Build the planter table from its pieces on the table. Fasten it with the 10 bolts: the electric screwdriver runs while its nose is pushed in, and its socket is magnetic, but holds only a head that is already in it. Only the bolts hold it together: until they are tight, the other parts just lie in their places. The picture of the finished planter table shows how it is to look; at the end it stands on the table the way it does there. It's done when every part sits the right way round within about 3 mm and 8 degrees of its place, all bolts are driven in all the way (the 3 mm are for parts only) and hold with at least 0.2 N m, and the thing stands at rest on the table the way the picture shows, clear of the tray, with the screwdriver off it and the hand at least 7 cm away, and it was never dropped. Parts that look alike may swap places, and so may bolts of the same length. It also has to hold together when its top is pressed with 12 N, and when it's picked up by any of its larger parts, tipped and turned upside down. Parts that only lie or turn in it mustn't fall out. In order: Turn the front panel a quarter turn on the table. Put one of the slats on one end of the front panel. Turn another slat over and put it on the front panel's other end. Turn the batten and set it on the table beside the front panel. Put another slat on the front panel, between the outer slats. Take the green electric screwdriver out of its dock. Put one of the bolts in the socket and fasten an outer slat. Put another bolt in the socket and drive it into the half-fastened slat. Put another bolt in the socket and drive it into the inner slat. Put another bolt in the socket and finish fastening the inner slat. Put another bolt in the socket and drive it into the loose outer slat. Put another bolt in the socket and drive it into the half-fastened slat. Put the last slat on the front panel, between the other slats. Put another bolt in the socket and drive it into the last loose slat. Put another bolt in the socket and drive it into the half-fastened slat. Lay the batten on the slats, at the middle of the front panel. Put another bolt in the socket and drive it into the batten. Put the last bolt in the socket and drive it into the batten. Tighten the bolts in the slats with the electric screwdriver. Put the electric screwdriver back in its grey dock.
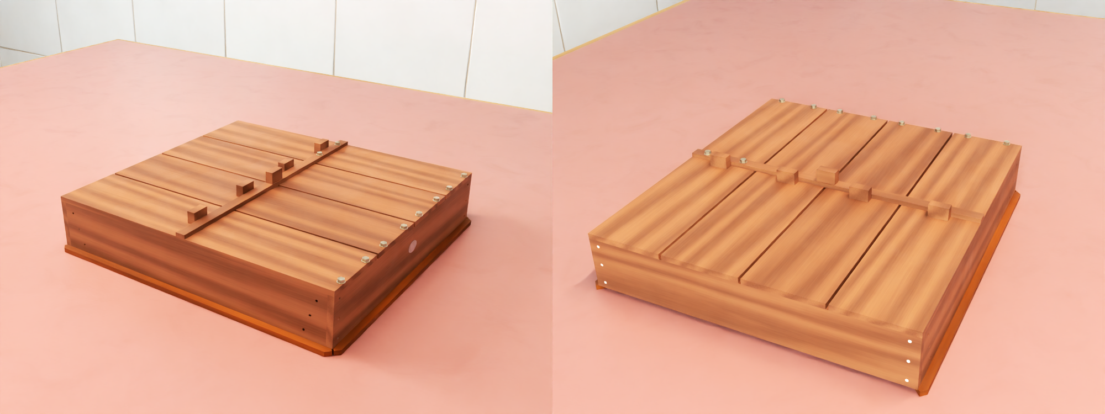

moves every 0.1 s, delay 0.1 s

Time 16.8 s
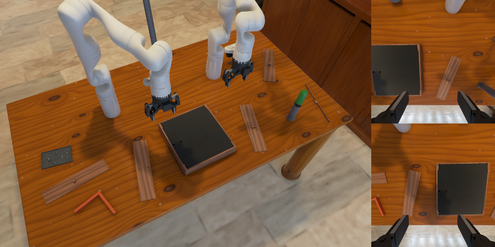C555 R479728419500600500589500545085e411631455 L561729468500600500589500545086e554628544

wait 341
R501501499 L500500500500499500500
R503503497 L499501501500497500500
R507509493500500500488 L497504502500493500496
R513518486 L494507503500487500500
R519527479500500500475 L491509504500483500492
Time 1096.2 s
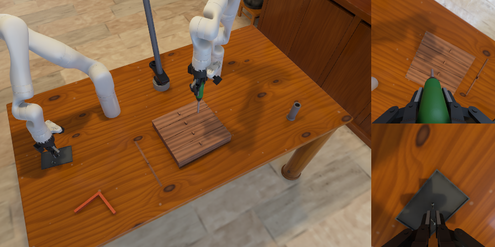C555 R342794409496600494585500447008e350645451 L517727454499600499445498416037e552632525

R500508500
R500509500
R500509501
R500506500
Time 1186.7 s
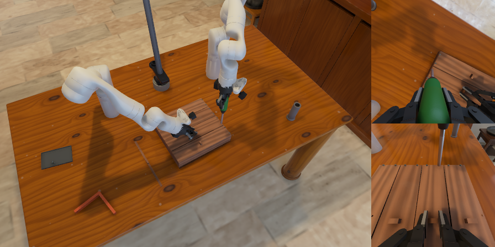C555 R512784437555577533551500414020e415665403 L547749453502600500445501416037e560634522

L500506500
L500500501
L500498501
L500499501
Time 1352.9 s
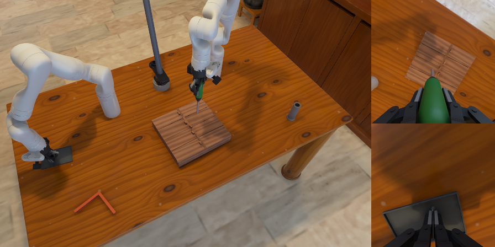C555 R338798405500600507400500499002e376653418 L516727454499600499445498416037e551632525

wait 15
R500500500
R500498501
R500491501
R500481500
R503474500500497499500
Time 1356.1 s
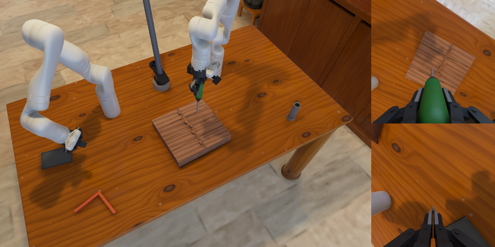C555 R380778416517594531468535412002e386640434 L516727454499600499445498416037e551632525

R544491509501468481500
R544491508500469480500
R545492508499470479500
R546492509498470478500
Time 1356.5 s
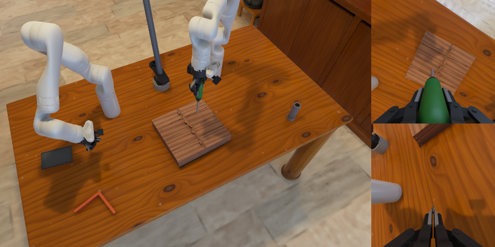C555 R399774420524588541524536410002e385640433 L516727454499600499445498416037e551632525

R545491511497471477500e497506491
R544491513497473477500
R545493515498476478500
R547495514501482481500
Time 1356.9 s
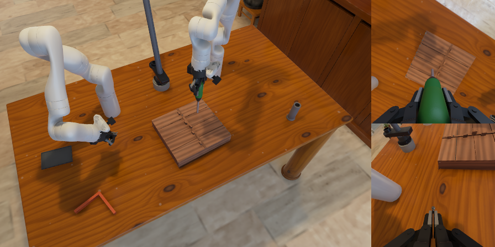C555 R419770424532581550569516430002e384642430 L516727454499600499445498416037e551632525

R549498513504489485500
R551501511506495489500
R553502509508499492500
R553502507509500493500
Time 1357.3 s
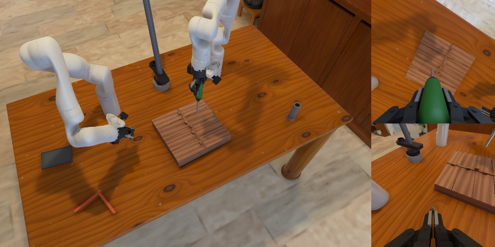C555 R440769430538570560584501446002e386649420 L516727454499600499445498416037e551632525

R553502507510501493500e519527468
R553502506510501493500
R553503506510501494500
R553504506509501494500
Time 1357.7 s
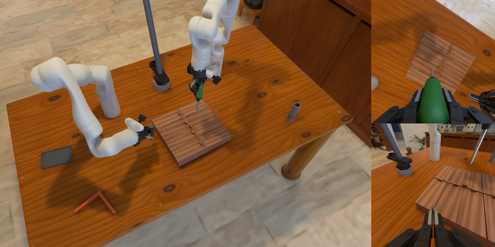C555 R463770433544557569584500446002e394660406 L516727454499600499445498416037e551632525

R554505506509501494500
R554504507510501494500
R553503508510501494500
R552503509509502494500e529536483
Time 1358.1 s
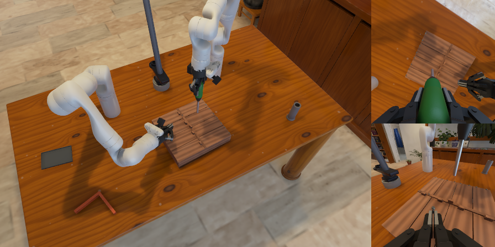C555 R487772435548542577585500447002e404676394 L516727454499600499445498416037e551632525

R552502510509502494500
R546502513507501495500
R535502517505501497500
R526501520
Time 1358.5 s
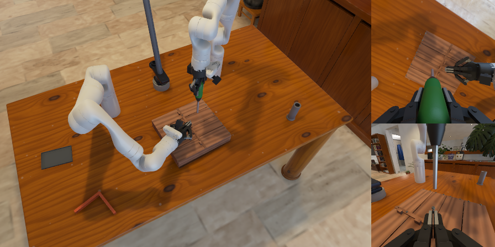C555 R508773440552528581584500446002e417690388 L516727454499600499445498416037e551632525

R518501521
R511501517
R505501511
R502501503
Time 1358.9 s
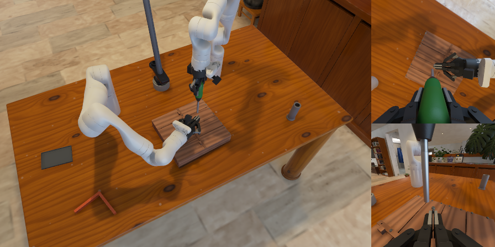C555 R517773449552526581584500446002e423693388 L516727454499600499445498416037e551632525

hold
hold
hold
R500500500
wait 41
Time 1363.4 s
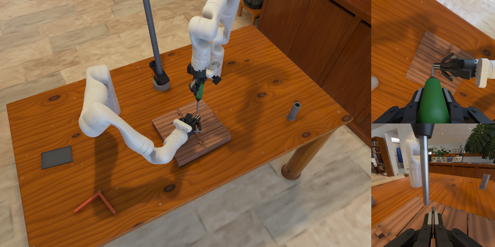C555 R518773450553526581584500445002e423693388 L516727454499600499445498416037e551632525

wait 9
L502500498
L505501497
L507502496
L505502497
L503503498
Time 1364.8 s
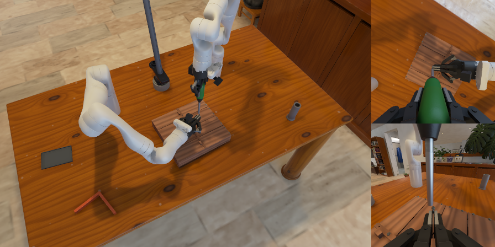C555 R518773450553526581584500445002e423693388 L518728453499600499445498416037e552632524

L501503500
L500502501
L500501500499502500500
L500500500499514500500e510502497
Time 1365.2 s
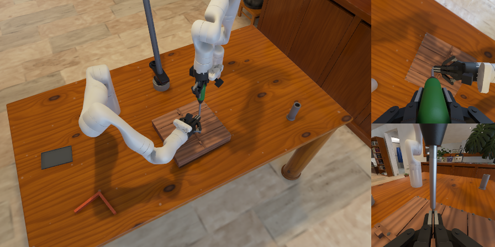C555 R518773450553526581584500445002e423693388 L519730453499600499445498416037e552632524

L500500500500527500500e521505491
L500500500500533500500e527508487
L501500500500535501500e530510484
L502500501500537501500e533513482
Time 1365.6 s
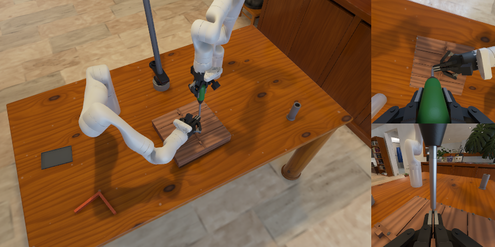C555 R518773449553526581584500445002e423693388 L519730453499600499421498439037e559634520

L501500500500536501500e535517478
L501500500500524500500e525514482
hold
L500501500500489500500e489493508
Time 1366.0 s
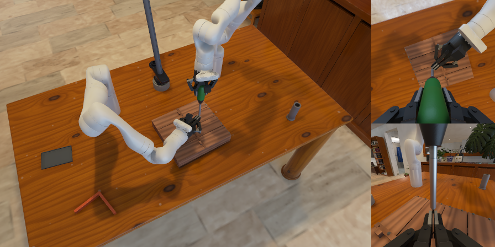C555 R518773449553526581584500445002e423693388 L520730453498600500401498483037e572640513

L499501500500472500500e471485518
L498500501500464499500e464483522
L499499500499463499500e466486521
L500498499498464499500e470489519
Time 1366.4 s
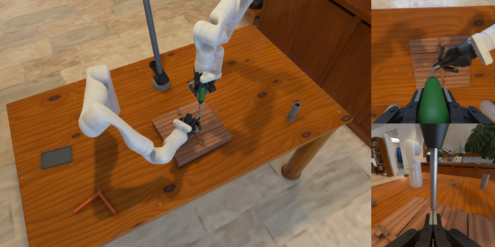C555 R518773450553526581584500445000e423693388 L519731453498600501412498452037e563636517

R500500500 L500499500500500500500e500500500
hold
hold
hold
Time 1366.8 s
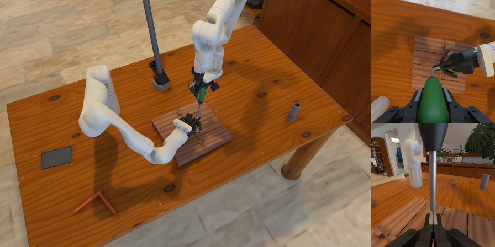C555 R518773450553526581584500445000e423693388 L519731453499600500420499440037e560634520

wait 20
R500500500500500500514
R500500500500500500509
hold
hold
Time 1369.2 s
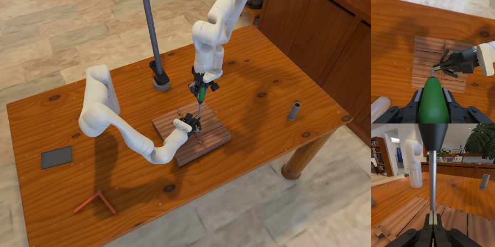C555 R518773450553526581584500445002e423693388 L519731453498600500420499440037e560634520

hold
hold
L500498500
L500494500
L500489500
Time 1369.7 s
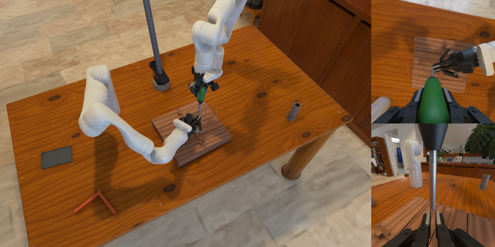C555 R518773450553526581584500445008e423693388 L519730453498600500420499440037e560634520

L500488500
L500490500
hold
hold
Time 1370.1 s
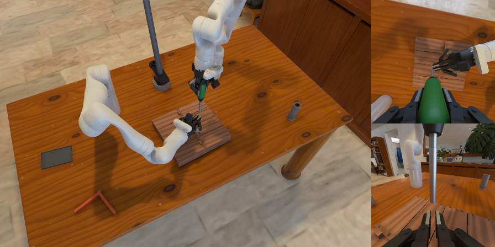C555 R518773450553526581584500445008e423693388 L519726453498600500420498440037e560634521

hold
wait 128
L500498500
L500497500
L502495500
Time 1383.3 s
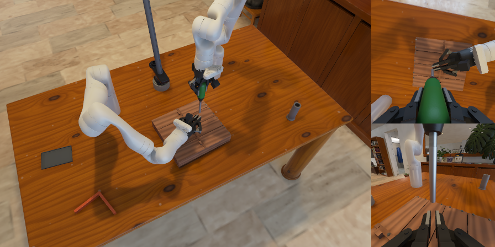C555 R518773450553526581584500445008e423693388 L519726453498600500420499440037e560634521

R499500499 L508494502
R497500496 L519495505
R495501492500500501500 L531498510
R494502490499501504500 L540501514
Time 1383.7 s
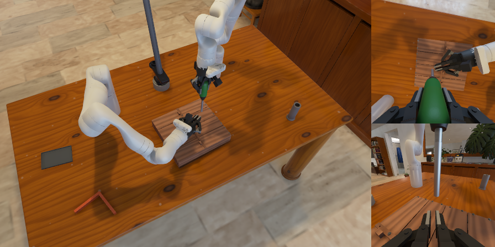C555 R517773449553526581584500445008e423693388 L523724454498600500420499440037e560633524

R494501492498502509500 L545503516
R496500495497503514500 L547503516
R498500500495504518500 L548503517
R499500503494506520500 L548503517
